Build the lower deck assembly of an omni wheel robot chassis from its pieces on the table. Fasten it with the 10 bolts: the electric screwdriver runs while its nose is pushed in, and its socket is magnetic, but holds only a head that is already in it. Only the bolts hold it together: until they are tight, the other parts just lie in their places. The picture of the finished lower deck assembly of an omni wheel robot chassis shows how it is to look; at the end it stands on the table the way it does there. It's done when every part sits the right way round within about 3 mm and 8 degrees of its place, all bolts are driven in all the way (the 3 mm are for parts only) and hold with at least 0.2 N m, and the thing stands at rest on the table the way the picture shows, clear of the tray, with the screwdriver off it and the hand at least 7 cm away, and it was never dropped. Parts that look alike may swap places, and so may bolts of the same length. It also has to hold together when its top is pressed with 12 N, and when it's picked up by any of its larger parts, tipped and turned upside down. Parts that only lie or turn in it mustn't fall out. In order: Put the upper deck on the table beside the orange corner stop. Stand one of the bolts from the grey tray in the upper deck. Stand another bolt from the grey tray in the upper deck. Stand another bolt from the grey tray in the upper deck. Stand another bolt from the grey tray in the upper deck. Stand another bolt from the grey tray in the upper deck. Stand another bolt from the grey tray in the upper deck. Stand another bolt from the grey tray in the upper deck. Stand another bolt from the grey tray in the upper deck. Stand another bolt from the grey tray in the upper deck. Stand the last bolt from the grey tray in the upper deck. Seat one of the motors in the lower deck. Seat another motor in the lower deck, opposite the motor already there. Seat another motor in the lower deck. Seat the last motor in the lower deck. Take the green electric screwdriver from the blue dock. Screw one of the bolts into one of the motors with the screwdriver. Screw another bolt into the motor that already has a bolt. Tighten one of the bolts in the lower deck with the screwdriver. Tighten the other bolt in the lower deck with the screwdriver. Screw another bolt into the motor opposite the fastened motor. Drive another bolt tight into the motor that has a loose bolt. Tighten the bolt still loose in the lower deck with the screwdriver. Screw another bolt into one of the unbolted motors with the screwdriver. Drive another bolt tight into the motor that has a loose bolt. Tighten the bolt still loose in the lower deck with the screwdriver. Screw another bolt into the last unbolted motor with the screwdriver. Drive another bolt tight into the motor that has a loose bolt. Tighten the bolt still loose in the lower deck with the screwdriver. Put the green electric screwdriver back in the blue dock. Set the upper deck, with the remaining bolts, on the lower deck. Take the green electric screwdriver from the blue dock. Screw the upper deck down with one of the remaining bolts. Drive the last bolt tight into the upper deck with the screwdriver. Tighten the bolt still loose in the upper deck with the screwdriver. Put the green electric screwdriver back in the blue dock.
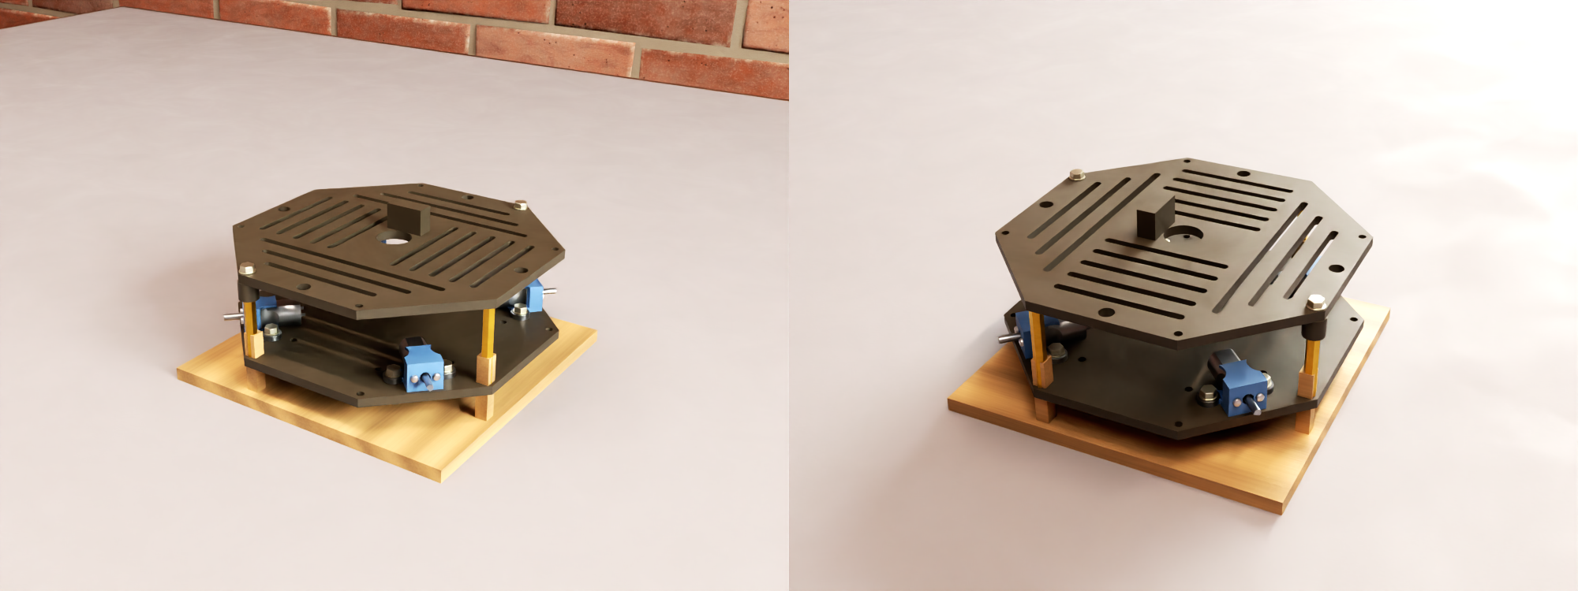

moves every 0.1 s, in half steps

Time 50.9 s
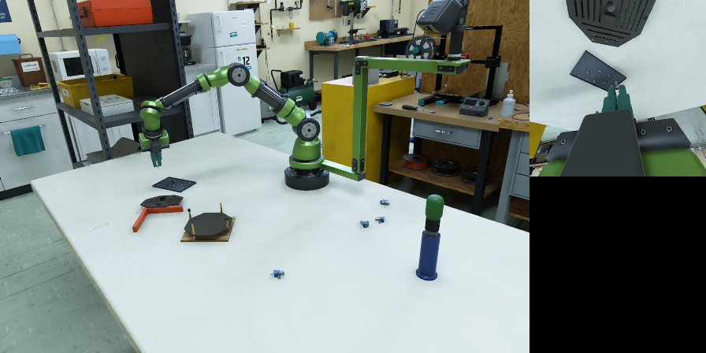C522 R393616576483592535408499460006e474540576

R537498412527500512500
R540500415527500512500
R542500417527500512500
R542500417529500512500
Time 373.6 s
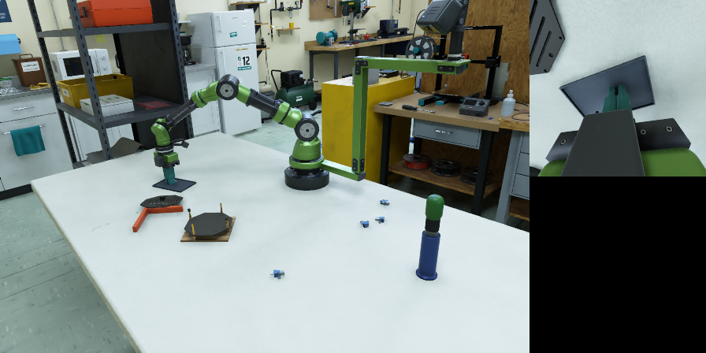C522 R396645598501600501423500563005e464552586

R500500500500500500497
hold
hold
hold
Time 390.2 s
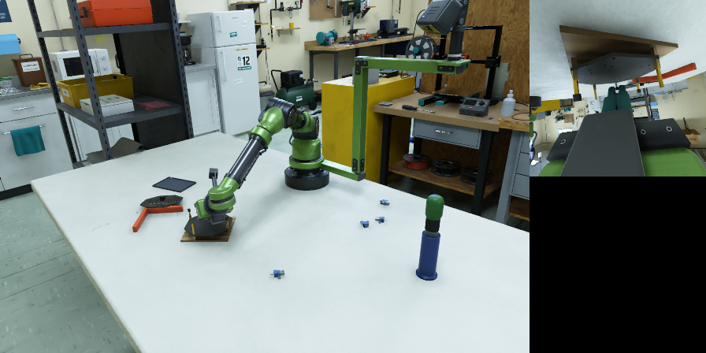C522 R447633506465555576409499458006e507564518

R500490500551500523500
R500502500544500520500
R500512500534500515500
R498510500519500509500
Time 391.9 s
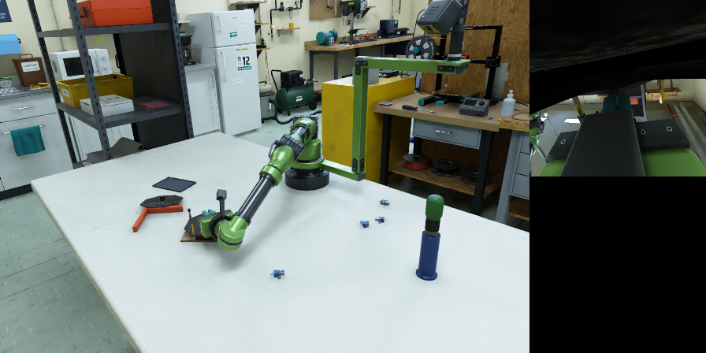C522 R447633506459519589409500458006e511587512

R500508500
R500512500502500498500
R500510500
hold
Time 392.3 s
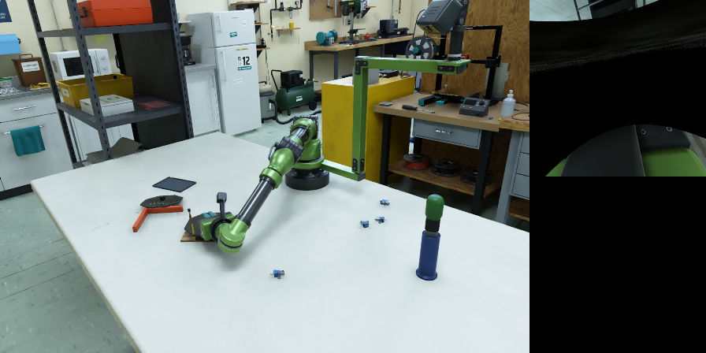C522 R447635506459519589409501458006e511589512

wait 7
R500500500500500500514
hold
hold
hold
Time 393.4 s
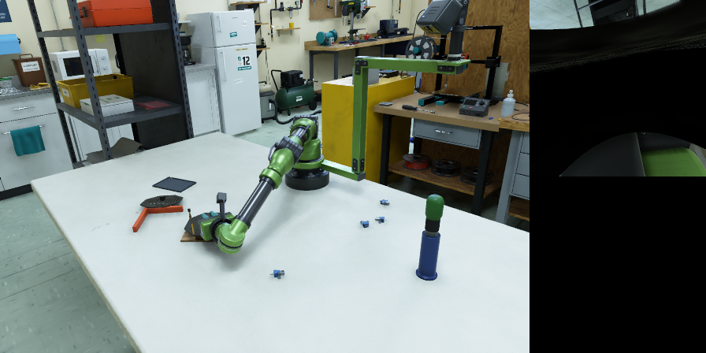C522 R447635506459519589409501458020e510589512

hold
hold
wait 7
R500500500489500494500
R500500498470500486500
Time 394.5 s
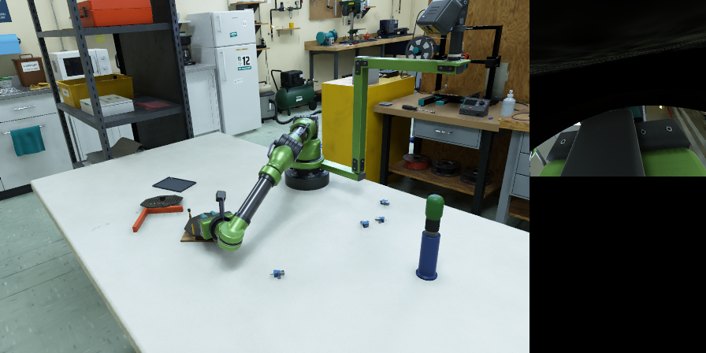C522 R447635506459525588409501458020e510587512

R503498496454500479500
R503498494449500477500
R503500494447502474500
R503500494447502474500
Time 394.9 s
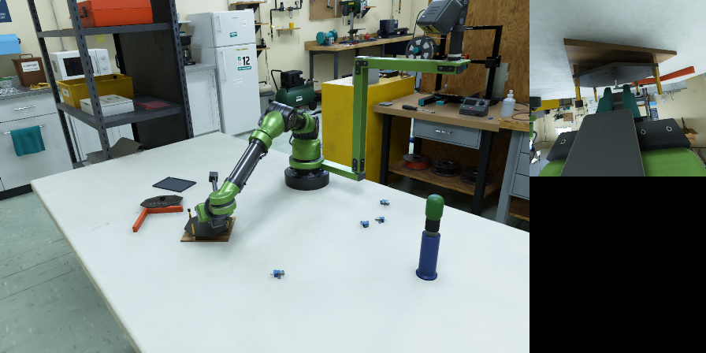C522 R447635505468562571409500458020e506564519

R503500494447500474500
R503500494447500474500
R503500494447500474500
R503500494449500475500
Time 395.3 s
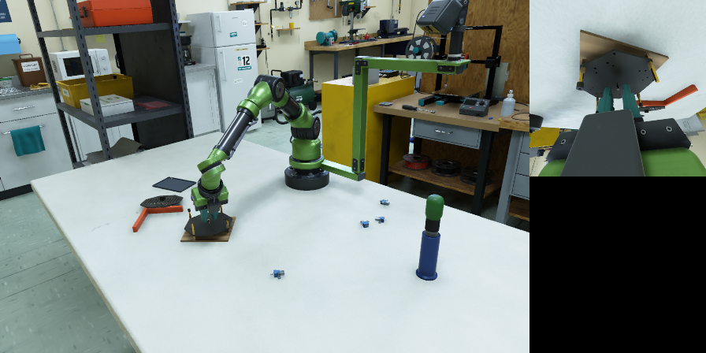C522 R448635504482590541409500458020e500546532

R501498494449500477500
R501498496447500476500
R501500496449500475500
R503500494453500475500
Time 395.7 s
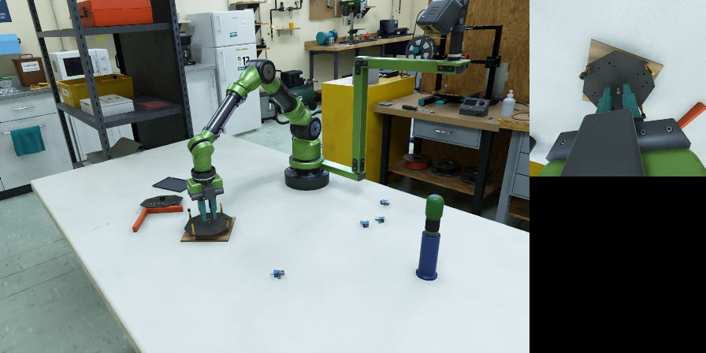C522 R448635503499600504409500458020e493536548

R503498494464500483500
hold
R500500500496500497500
hold
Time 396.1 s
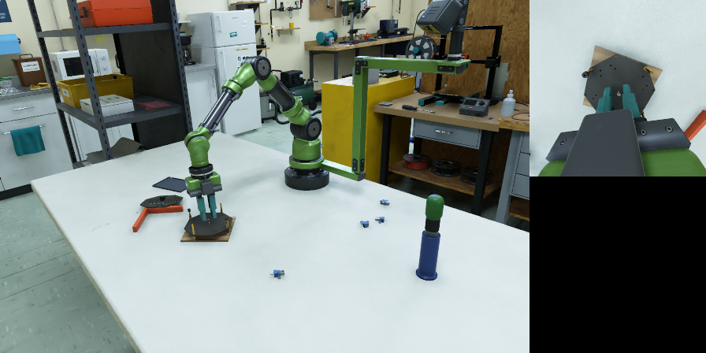C522 R449634502504600492409500458020e490534555

R500500500500500500500
hold
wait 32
R500502500
R500510500
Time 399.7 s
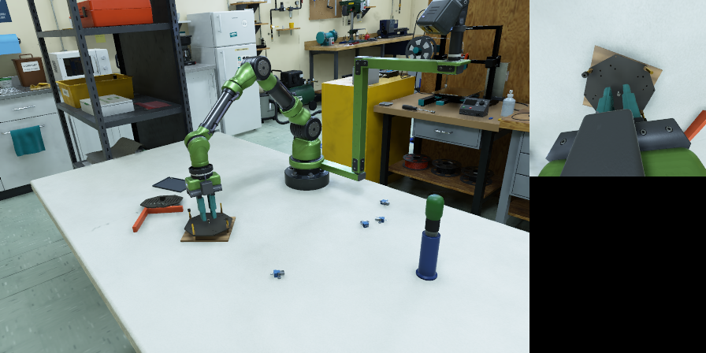C522 R449635502504600492409500458020e490534555

R502516502
R502514502
R500506500
hold
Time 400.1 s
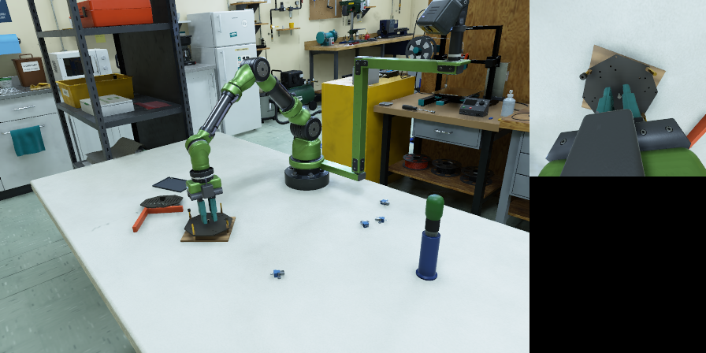C522 R449637503504600492409500458020e489535554

hold
hold
R500500500
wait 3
R500500500502500500494
hold
R500500500500500500500
hold
